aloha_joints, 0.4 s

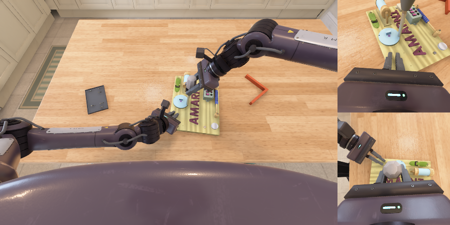R joints 93 50 -106 103 -47 19 57, 487 -82 154, 1 58 -81, 100 0 1, 34. L joints 43 40 -96 115 11 -48 -121, 427 -27 38, 63 -44 -64, -57 -82 0, 9. Torso joints 711. Base. Head 0 62. Camera 118 0 642, 47 0 -88, 0 -100 0
[0.745, 0.704, -1.678, 2.005, 0.190, -0.841, -2.106, 0.09, 1.624, 0.869, -1.845, 1.795, -0.818, 0.335, 0.998, 0.31, 0.711, 0.000, 0.000, 0.000, -0.001, 1.082]

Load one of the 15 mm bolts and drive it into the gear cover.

[0.746, 0.704, -1.676, 2.004, 0.186, -0.841, -2.104, 0.09, 1.616, 0.862, -1.850, 1.787, -0.819, 0.334, 0.998, 0.00, 0.710, 0.000, 0.000, 0.000, 0.000, 1.080]
